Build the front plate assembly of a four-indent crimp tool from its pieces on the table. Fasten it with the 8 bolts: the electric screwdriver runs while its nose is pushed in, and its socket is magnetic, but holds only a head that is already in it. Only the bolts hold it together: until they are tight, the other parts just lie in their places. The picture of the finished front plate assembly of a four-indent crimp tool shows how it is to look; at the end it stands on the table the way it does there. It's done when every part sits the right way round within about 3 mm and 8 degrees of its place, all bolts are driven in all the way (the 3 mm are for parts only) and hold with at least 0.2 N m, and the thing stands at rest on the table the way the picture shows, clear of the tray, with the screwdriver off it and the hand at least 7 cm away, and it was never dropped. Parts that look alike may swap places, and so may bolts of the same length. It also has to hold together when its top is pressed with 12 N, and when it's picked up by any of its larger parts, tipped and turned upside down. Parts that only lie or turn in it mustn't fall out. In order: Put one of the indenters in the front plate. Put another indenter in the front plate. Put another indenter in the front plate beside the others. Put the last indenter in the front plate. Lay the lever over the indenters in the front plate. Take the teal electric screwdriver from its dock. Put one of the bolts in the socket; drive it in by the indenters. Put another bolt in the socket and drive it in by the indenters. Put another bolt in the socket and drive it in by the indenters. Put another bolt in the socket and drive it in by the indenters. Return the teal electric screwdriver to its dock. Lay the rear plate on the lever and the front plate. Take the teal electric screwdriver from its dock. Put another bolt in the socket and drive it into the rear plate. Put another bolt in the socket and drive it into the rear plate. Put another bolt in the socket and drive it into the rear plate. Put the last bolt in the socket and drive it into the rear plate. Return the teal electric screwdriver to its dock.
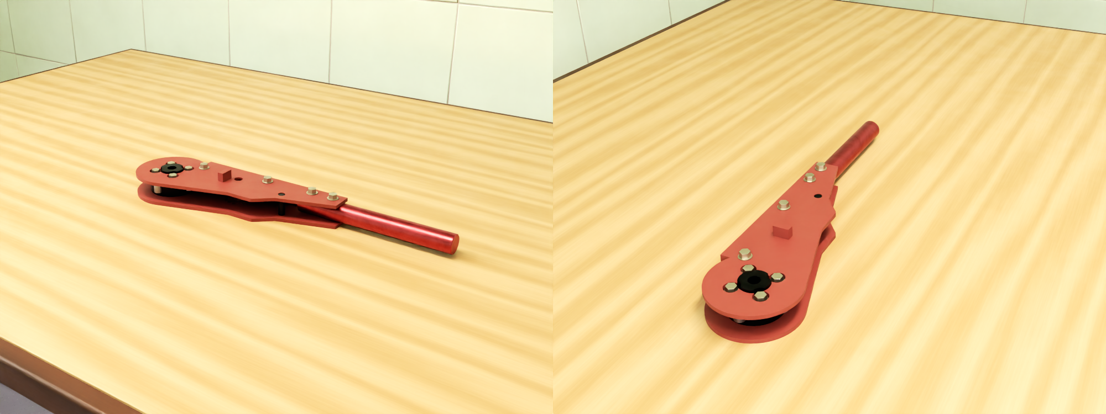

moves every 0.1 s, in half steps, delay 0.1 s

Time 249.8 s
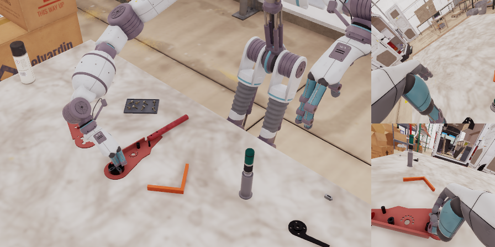C541 R431792533527596509553493415000t524543634i527569636m509556578e436708647 L575661451500600500572500570119t521513652i530370654m506370654e681668509

hold
hold
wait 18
R500500496504496500500
R499502492511492502500
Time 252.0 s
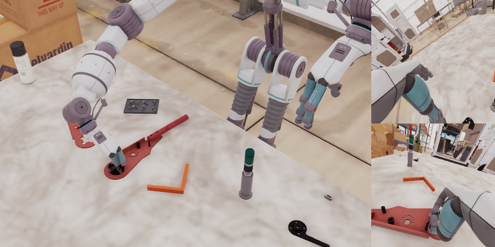C541 R431792533527596510553494416000t524543634i527569636m509556578e436708646 L575661451500600500572500570119t521513652i530370654m506370654e681668509

R500500489511490502500
R499504496507494502500
hold
R497504503
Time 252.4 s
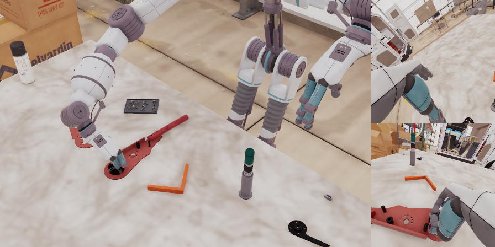C541 R431792532526595516557499418000t524543634i527569636m509556578e437706640 L575661450500600500572500570119t521513652i530370654m506370654e681668509

R498504501
hold
R502504499
R500504500
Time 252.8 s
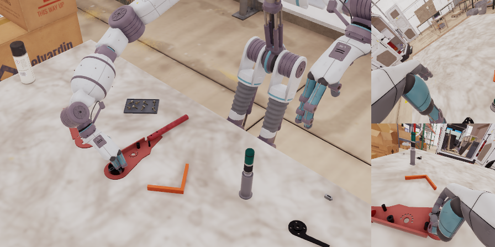C541 R431793532526595516557499418000t524543634i527569636m509556578e438707640 L575661451500600500572500570119t521513652i530370654m506370654e681668509

R500504500
R502502499
R503502501
R503504501
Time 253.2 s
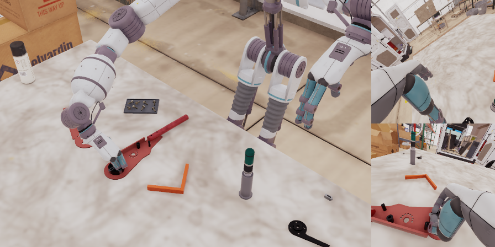C541 R431794532526595516557499418000t524543634i527569636m509556578e438707640 L575661451500600500572500570119t521513652i530370654m506370654e681668509

R503504501
R500504500
R501506502
R501506502
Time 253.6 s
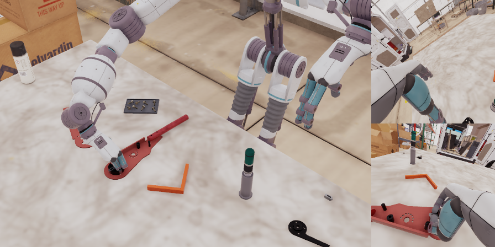C541 R431794533526595516557499418000t524543633i527570636m509556578e438707640 L575661451500600500572500570119t521513652i530370654m506370654e681668509

hold
R502506499
hold
R500500500
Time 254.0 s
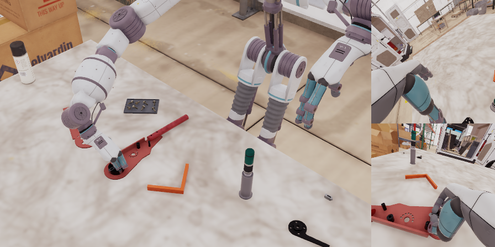C541 R431795533525595516557499418000t524543633i527570636m509556578e438707640 L575661451500600500572500570119t521513652i530370654m506370654e681668509

hold
Ri501493496
hold
Rt500506498 L500500500
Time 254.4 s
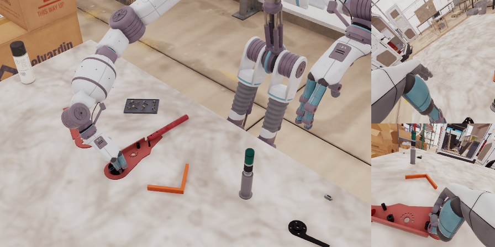C541 R431794533525595516557499418000t524543633i527570636m509556578e438707640 L575661451500600500572500570119t521514652i530370654m506370654e681668509

hold
hold
Rt500505498i501494497
Rt500502499i500498499
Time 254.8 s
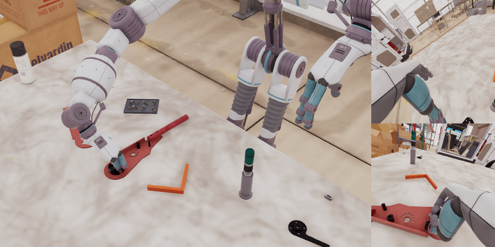C541 R431794533525595516557499418000t524543633i527570636m509556578e438707640 L575661451500600500572500570119t521513652i530370654m506370654e681668509

Rt500499500i500501500
hold
Rt500498500i500501500
Ri500502500
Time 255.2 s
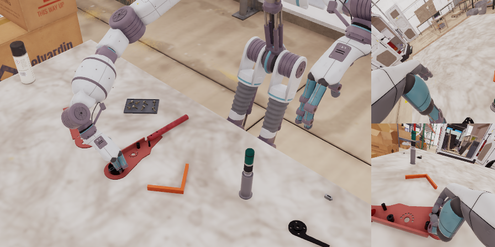C541 R431794533526595516557499418000t524543633i527570636m509556578e438707640 L575661451500600500572500570119t521514652i530370654m506370654e681668509

Rt500496500i500503500
Rt500492501i499507500m500499503
Rt500491501i499507499m500498508
Rm500498509
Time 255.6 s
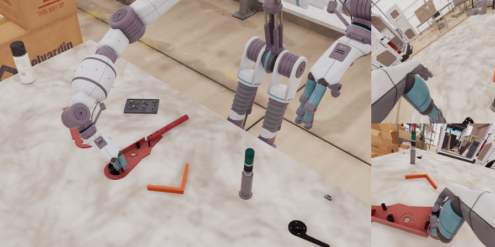C541 R431794532526595516557499418008t524537633i526577636m509555582e438707640 L575661451500600500572500570119t521513652i530370654m506370654e681668509

Rt501494501m500499509
R501496502m500501506
R501488502m499501504
R494482500t500498500m499501503
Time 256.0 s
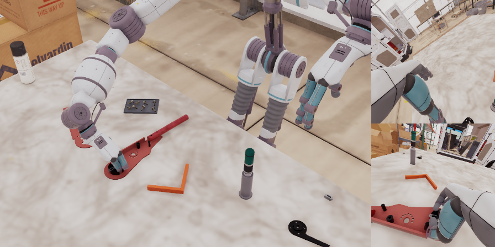C541 R431793533525595517557499418014t525532634i526579635m509554591e438707640 L575661451500600500572500570119t521513652i530370654m506370654e681668509

R487476499t500502500
R483478496t499505500m500500501
R485486495t500505500
R490494497
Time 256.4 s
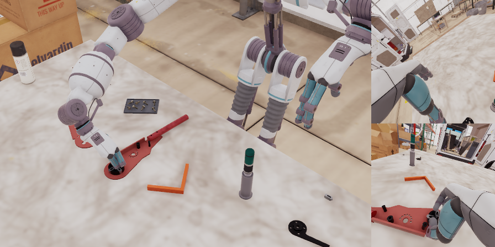C541 R428789532526595516557499418011t524536634i526579635m508554593e437705640 L575661451500600500572500570119t521513652i530370654m506370654e681668509

R496498500
Rt500501500
hold
hold
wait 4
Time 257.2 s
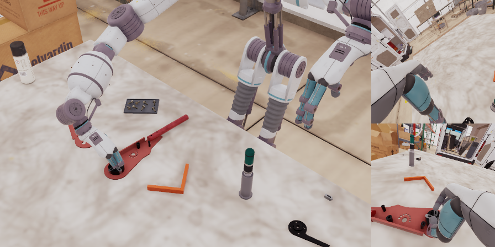C541 R428789532526595516557499418009t524538633i526579635m508554593e437705639 L575661451500600500572500570119t521513652i530370654m506370654e681668509

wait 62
Rt500499500i500501500
R501500502501506502500
R503500503499514503500
R504500505498526505500t500497500i500503500
R505502507498534507500t500499500i499500500
R503502507498538507500t500496500i500503500e478494571
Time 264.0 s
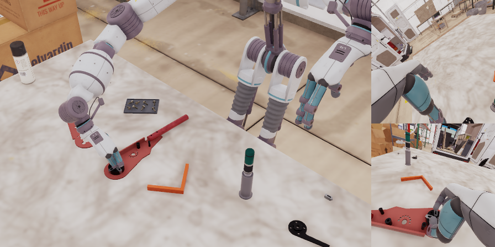C541 R429789532525596514549500413011t524537633i526581635m508554593e435705645 L575661450500600500572500570119t521513652i530370654m506370654e681668509

R505502507497540508500t500498500i500501500
R505502507497540508500t500496500i500504500
R505502507497540508500i500501500
R504500505497540510500t500497500i499503500
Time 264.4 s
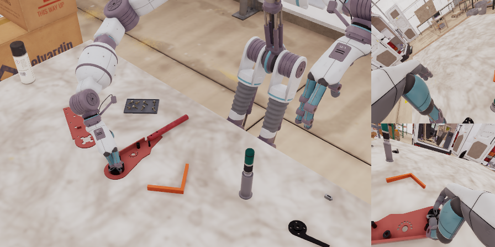C541 R429790533522597506520501402016t524533633i526584635m508554593e430703661 L575661451500600500572500570119t521514652i530370654m506370654e681668509

R506500504499538509500t500498500i499501500
R506500504499538509500t500497500i499504500
R506502504499540509500i500501500
R508502505499540509500t500497500i500503500
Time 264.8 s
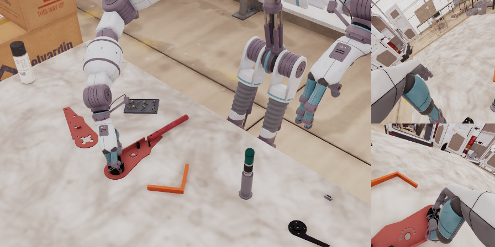C541 R430790534517599500492501400021t524530633i525587635m508554593e427700668 L575661451500600500572500570119t521513652i530370654m506370654e681668509

R508502505501538508500t500499500i500501500
R507502506503538507500t500497500i499503500e508518514
R506502504503540507500
R506502504503540507500i500502500
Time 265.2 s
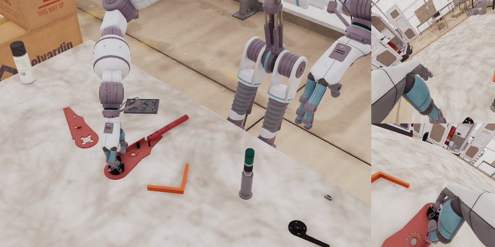C541 R431790535511599497466501406025t524527633i525589635m508554593e429704671 L575661451500600500572500570119t521514652i530370654m506370654e681668509

R508502503504540509500
R506502504505540509500
R506504504505540509500e517526483
R505504502505538509500
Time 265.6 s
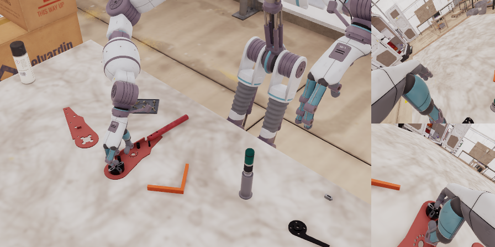C541 R432790536506600497441501420027t524526633i525590635m508554593e432710671 L575661451500600500572500570119t521513652i530370654m506370654e681668509

R507504502505536509500
R505512502505528507500
R503516501
R500516500503504501500
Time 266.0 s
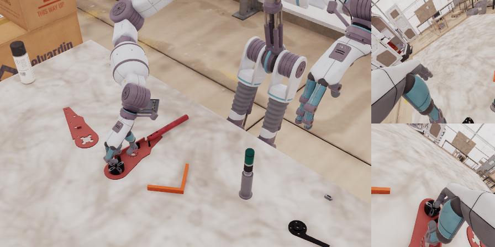C541 R433791536501600498425499434027t524526633i525590635m508554593e435714668 L575661451500600500572500570119t521513652i530370654m506370654e681668509

hold
hold
hold
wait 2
R500502500
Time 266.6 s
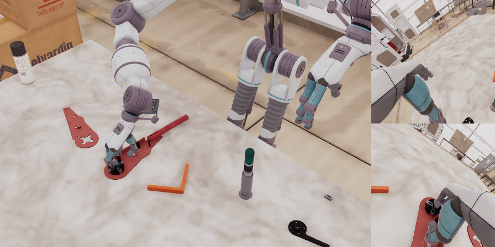C541 R433793536500600499424500435027t524526633i525590635m508554593e436715667 L575661451500600500572500570119t521513652i530370654m506370654e681668509

R501504502
R503506501
hold
R502504499
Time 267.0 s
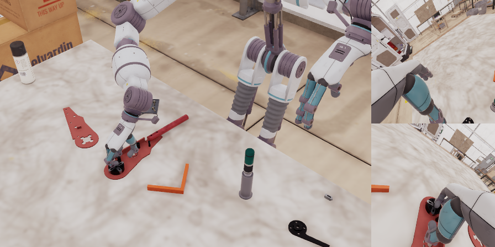C541 R433794536500600499424500435027t524526633i525590635m508554593e436715667 L575661451500600500572500570119t521513652i530370654m506370654e681668509

R500506500
R500508500
R500500500
hold
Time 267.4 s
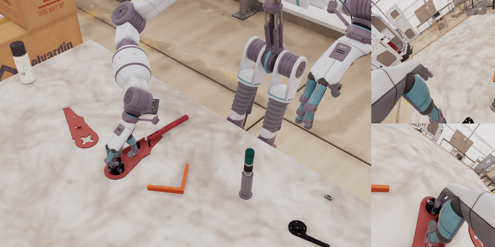C541 R433794536500600499424499435026t524526633i525590635m508554593e436716667 L575661451500600500572500570119t521514652i530370654m506370654e681668509

hold
hold
Ri499501500
hold
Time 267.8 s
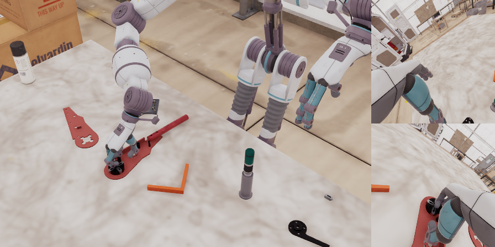C541 R433794536500600499424500435026t524526633i525590635m508554593e436716667 L575661451500600500572500570119t521513652i530370654m506370654e681668509

hold
hold
hold
R500502500
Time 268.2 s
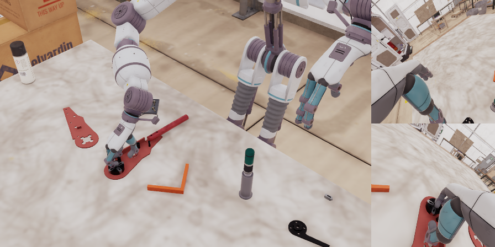C541 R433794536500600499424500435027t524526633i525591635m508554593e436715667 L575661451500600500572500570119t521513652i530370654m506370654e681668509

hold
R503502501
R503502503
hold
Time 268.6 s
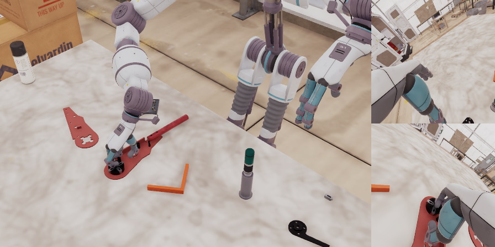C541 R433794536500600499424499435027t524526633i525591635m508554593e436716667 L575661451500600500572500570119t521513652i530370654m506370654e681668509

R501502502
R501502502
hold
R503502501i500499501
hold
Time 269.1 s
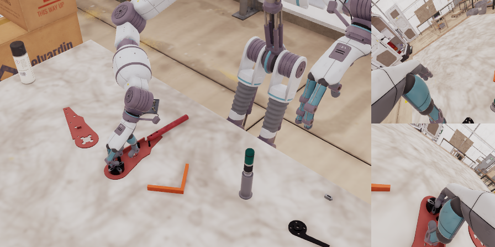C541 R434794537500600499424499435027t524526633i525591635m508554593e436716667 L575661451500600500572500570119t521513652i530370654m506370654e681668509

R501502502
hold
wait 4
R498504501i500499500
R497502499
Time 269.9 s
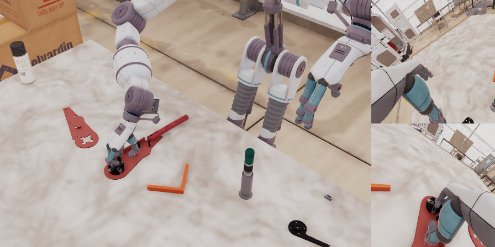C541 R434794537500600499424499435027t524526633i525591635m508554593e436716667 L575661451500600500572500570119t521513652i530370654m506370654e681668509

R497498497
R497490497
R495480498i499501500
R497470497i500501500
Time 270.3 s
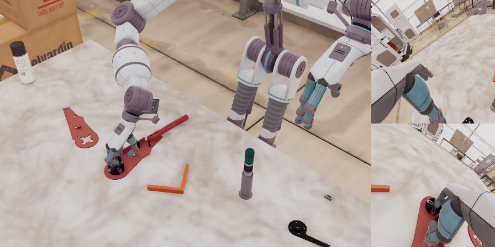C541 R433793537500600499424500435026t524526633i525590635m508554593e436715667 L575661451500600500572500570119t521513652i530370654m506370654e681668509

R499468498
R500472500
hold
R500496500
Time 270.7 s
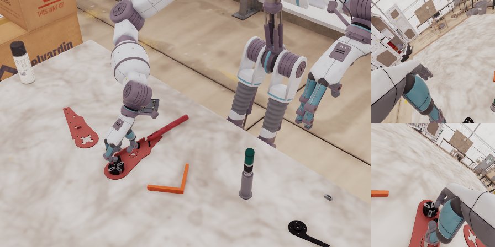C541 R433787536500600499424499435027t524526633i525591635m508554593e435713667 L575661451500600500572500570119t521514652i530370654m506370654e681668509

hold
R500500500
hold
hold
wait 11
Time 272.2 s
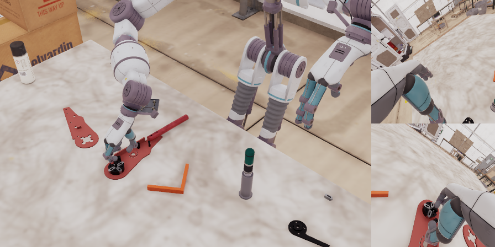C541 R433787536500600499424500435027t524526633i525591635m508554593e435713667 L575661451500600500572500570119t521513652i530370654m506370654e681668509

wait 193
Li498500500m500515500
Li495500500m500548488
Li493500499m502569459
Li494500499m503556442
Lm503527453
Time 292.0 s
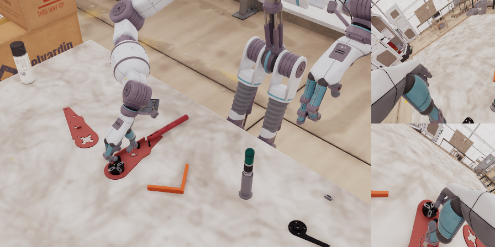C541 R433787536500600499424500435027t524526633i525591635m508554593e435713667 L575661451500600500572500570092t521514652i524371653m506432628e681668509

hold
hold
Lm500500498
hold
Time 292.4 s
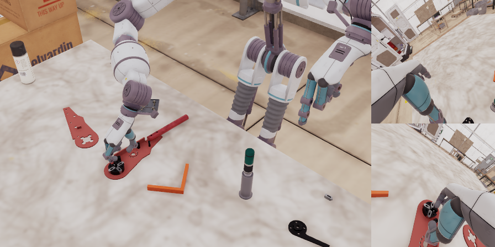C541 R433787536500600499424500435027t524526633i525591635m508554593e435713667 L575661451500600500572500570085t521514652i522371653m509446593e681668509

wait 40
Li500502501
L503508503t500497501i500511502
L509520507t500493502i500514502
L516540513t500490501i500515501
L522558517t500489501i500511500
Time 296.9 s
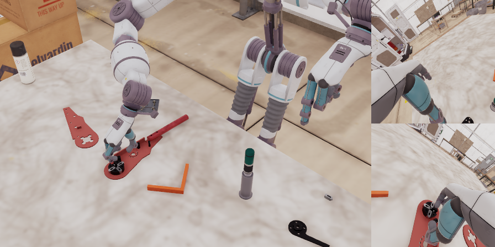C541 R433787536500600499424500435027t524526633i525591635m508554593e435713667 L576663451500600500572500570077t522511653i522381655m509446593e681671509

L528578524500498500500t500490500i500510500
L536590527t500490500i500510495
L537598531t500490500i501511489
L537598531501498497500t500491499i502510484
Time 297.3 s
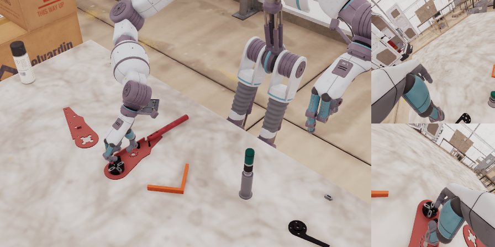C541 R433787536500600499424500435027t524526633i525591635m508554593e435713667 L581677456499600500571501570056t522497654i522396654m509446593e679693516

L535598531t500491496i502509486
L535598531499498498500t501491489i501503492
L535600531t502490484i501503497
L535600530500498500500t502491484
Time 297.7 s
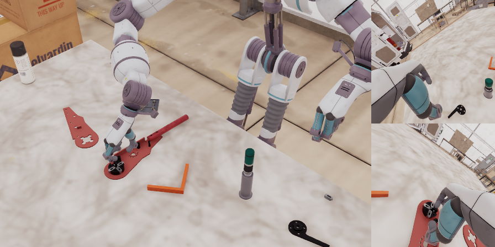C541 R433787536500600499424500435027t524526633i525591635m508554593e435713667 L590700463499600499570501571036t523483647i524408636m509446593e681719535

L537598529t500496491i500501499
L536598527t500496495
L536598527501498497500t499500502i500502499
L535598530t500496502i501506498m500500497
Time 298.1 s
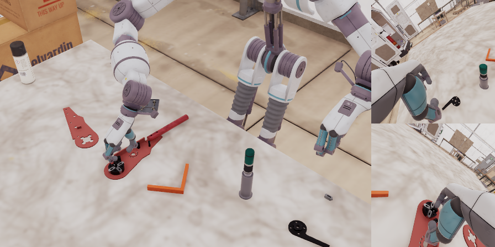C541 R433787536500600499424500435027t524526633i525591635m508554593e435713667 L597720469499600500569501572028t524475634i525409635m509446593e683732554

L535598531500498500500t501492501i502510497m500501496
L535596531500498500500t501490498i501509498m500501496
L535596531t501502497i499494502m500500503
L535598530500498500500m500499504
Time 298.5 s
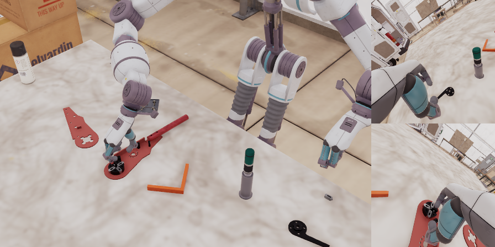C541 R433787536500600499424500435027t524526633i525591635m508554593e435713667 L604738474499600500568501573016t524469635i526418632m509446589e684738569

L537600529t500506499e497528599
L541598529498498501500
L541596529497498499500
L539600534
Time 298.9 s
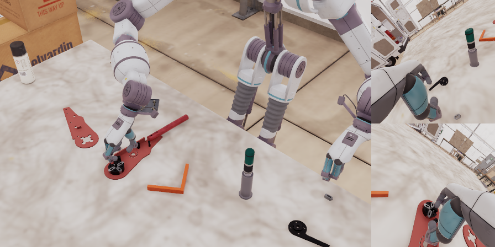C541 R433787536500600499424499435027t524526633i525591635m508554593e435713667 L612760481498600499567502574026t524474633i525409635m509445593e684744594

L534596532500498500500
L532594528
L525586520500498500500e487512556
L515576511
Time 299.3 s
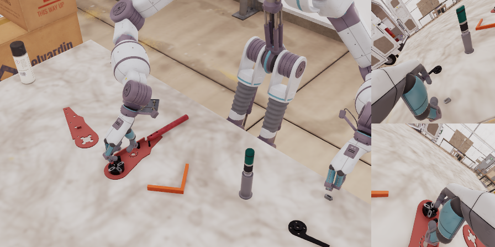C541 R433787536500600499424500435027t524526633i525591635m508554593e435713667 L619780487499600499567501575026t524474633i525409635m509445593e683746608

L506560504
L503542501
L501526502
hold
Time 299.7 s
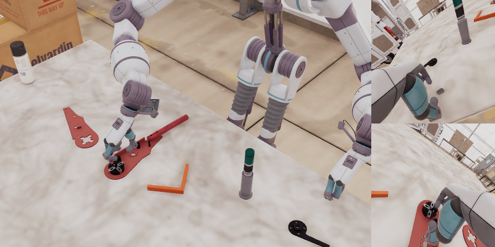C541 R433787536500600499424500435027t524526633i525591635m508554593e435713667 L620791488499600499566501575026t524474633i525409635m509445593e681747611

hold
hold
hold
hold
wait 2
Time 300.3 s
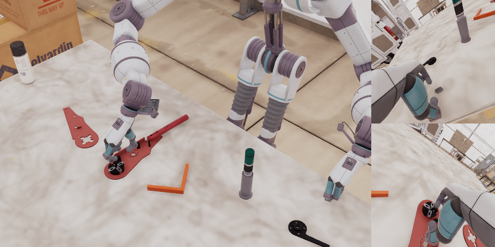C541 R433787536500600499424500435027t524526633i525591635m508554593e435713667 L621792488499600499566501575026t524474633i525409635m509445593e681747611

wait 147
Lt500499500i500501500
L497502499504498505500
L495504498508496510500t500497499i500503499m500500498
L492508497510496515500t500495499i501505499m500501496
L491510499513494518500
L489512500516494520500t500496499i500504499m500500496
